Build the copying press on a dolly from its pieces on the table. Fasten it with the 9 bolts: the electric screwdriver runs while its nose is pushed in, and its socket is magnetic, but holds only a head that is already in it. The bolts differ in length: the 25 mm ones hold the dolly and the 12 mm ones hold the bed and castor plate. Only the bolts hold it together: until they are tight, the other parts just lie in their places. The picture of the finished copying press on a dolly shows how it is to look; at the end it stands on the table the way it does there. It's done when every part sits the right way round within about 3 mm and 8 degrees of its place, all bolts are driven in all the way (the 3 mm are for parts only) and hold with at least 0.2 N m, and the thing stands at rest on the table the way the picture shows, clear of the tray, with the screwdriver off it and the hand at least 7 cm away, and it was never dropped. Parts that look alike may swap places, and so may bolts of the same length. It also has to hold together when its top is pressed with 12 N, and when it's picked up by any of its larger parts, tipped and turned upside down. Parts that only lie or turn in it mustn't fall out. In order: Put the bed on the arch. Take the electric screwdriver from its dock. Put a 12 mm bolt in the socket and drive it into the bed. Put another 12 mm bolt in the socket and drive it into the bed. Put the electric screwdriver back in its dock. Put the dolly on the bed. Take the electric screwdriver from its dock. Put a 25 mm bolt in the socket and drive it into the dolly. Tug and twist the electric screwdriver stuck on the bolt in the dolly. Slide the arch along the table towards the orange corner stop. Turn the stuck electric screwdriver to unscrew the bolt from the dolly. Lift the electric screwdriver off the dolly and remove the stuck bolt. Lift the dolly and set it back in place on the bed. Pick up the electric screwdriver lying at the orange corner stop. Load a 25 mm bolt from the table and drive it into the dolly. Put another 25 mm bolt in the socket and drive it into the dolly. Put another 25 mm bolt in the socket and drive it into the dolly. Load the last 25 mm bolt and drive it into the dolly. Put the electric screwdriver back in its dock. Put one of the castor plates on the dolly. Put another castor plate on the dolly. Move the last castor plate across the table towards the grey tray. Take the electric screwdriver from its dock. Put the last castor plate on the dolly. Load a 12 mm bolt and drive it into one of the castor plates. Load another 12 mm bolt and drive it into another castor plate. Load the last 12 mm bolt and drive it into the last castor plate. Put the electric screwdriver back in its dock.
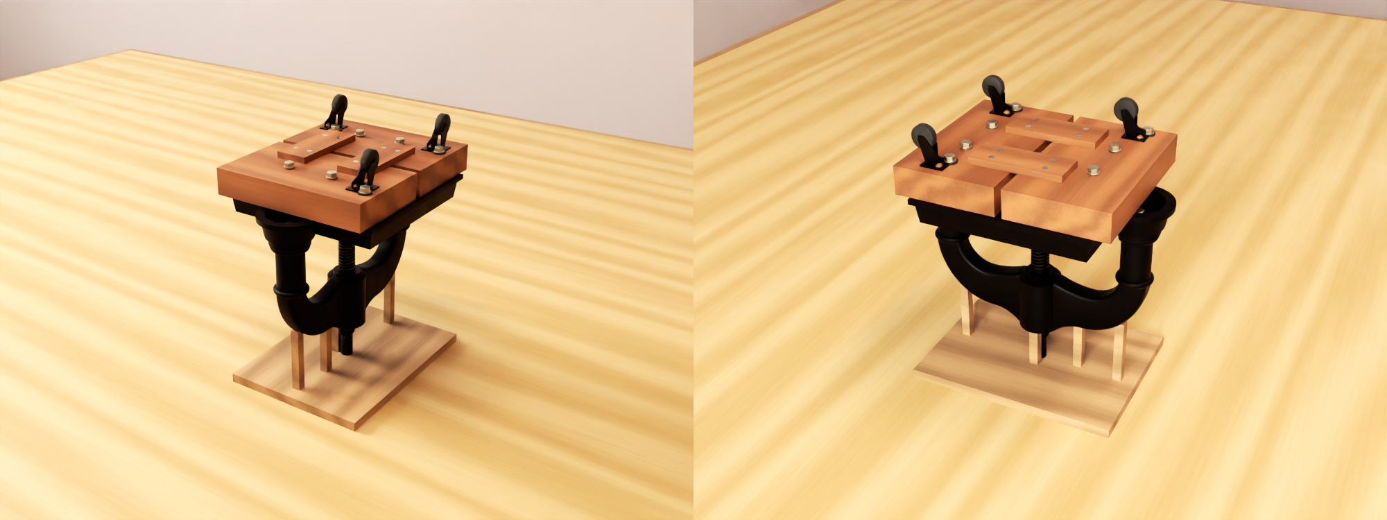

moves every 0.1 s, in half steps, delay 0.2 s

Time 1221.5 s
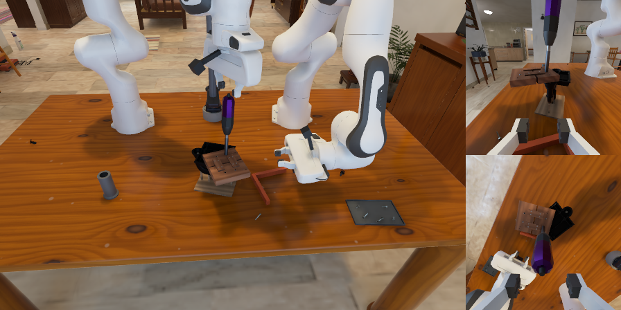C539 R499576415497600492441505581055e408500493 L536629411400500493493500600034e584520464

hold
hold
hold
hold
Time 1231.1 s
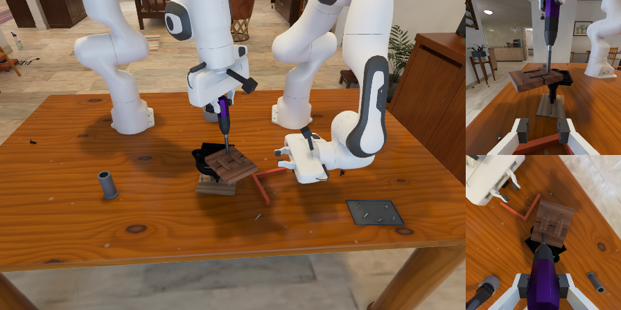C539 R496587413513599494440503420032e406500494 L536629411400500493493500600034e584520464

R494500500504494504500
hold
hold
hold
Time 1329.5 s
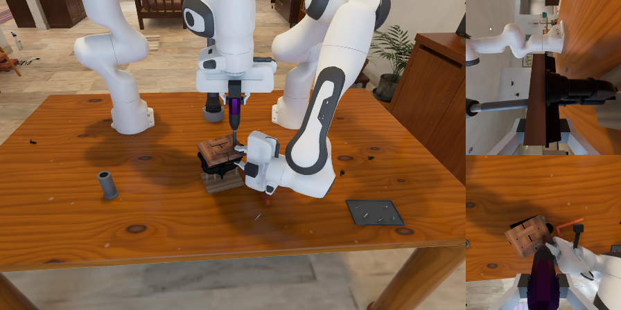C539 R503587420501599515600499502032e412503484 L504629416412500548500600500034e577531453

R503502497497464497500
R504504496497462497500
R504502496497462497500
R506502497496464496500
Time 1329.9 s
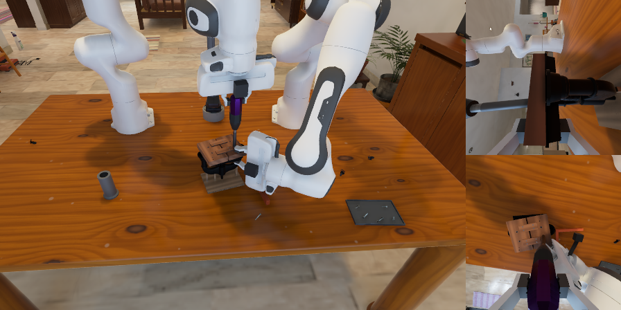C539 R503587420497599515594498533032e413504483 L504629416412500547500600500034e577531453

R504504496496464496500
R506504497496464496500
R507504499494464494500
R506502500496464496500
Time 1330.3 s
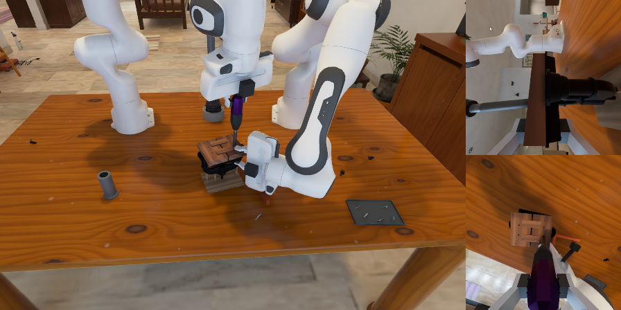C539 R504587420493599514581498558032e414505482 L504629416412499548500600501034e577531453

R504502499497464497500
R503504500497464503500
R503504503500464506500
R503508500504464501500
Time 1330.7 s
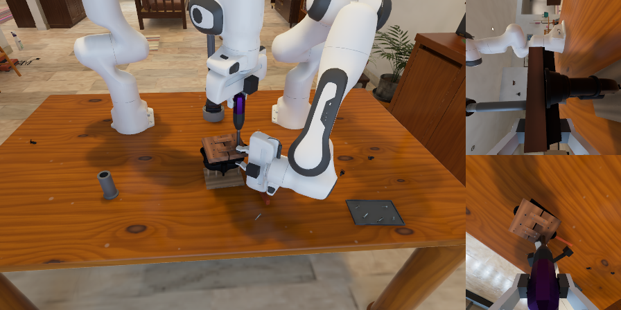C539 R505587419495599509564496576032e413504483 L505629415412498547499600501035e578532453

R499506499506466497500
R499504499504466496500
R499504501504466496500
R499504501506464497500
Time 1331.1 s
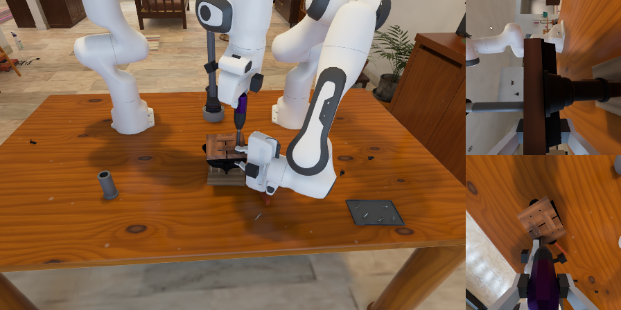C539 R506586420489599506540499592032e414505482 L504629415412499547500600501034e578532453

R499504501506470497500
R499506501506478497500
R500506500507488496500
R499504499507496496500
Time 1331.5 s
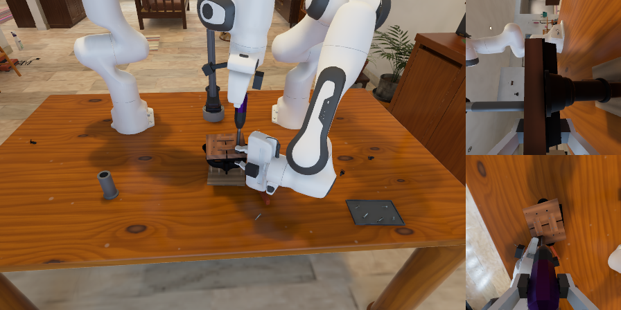C539 R506587421488599502515499599032e414505483 L504629416412500547500600501034e577531453

hold
hold
hold
hold
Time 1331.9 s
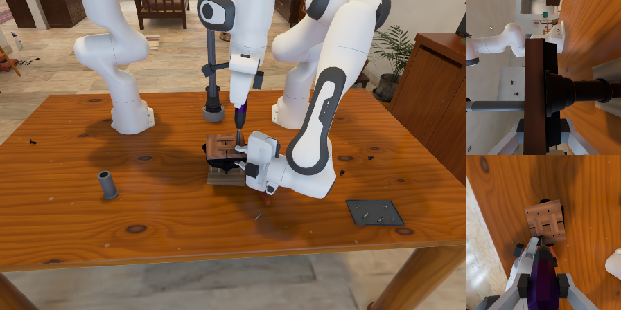C539 R506587420488599503513499599032e414505482 L504629416412499547500600502034e577531453

hold
hold
hold
hold
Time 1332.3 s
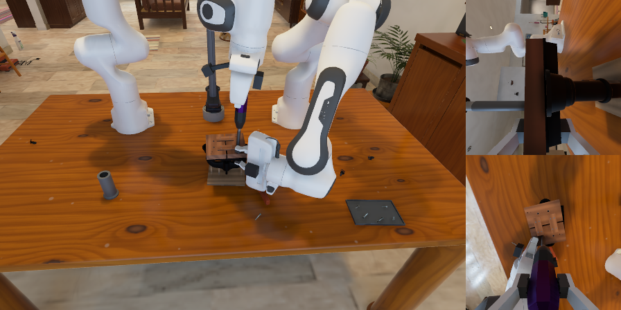C539 R506587421488599503513499599032e414505483 L504629416412499547500600502034e577531453

R500504500
hold
hold
hold
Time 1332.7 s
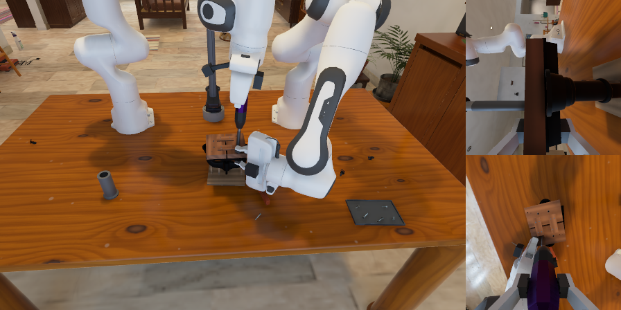C539 R506587421487599502513499599032e414505483 L504629416412499547500600502034e577531453

hold
hold
R500504500506500494534
R500506500
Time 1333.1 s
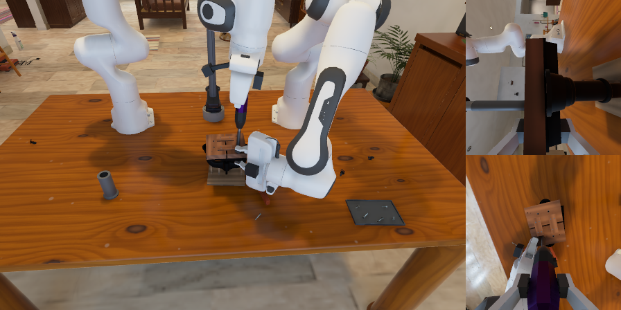C539 R506587421488599503513499599032e414505483 L504629416412499547500600502034e577531453

hold
hold
hold
hold
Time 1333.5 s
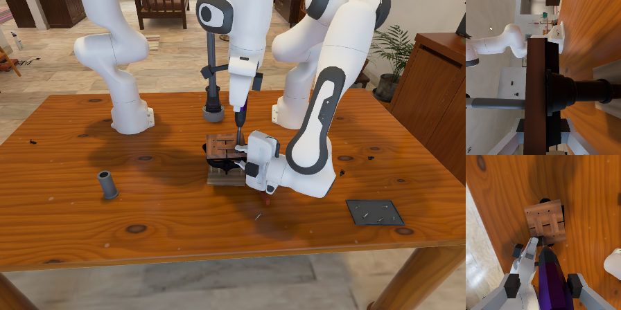C539 R506588421489599504513497599064e414505482 L504629416412500548500600501034e577531454

hold
hold
hold
hold
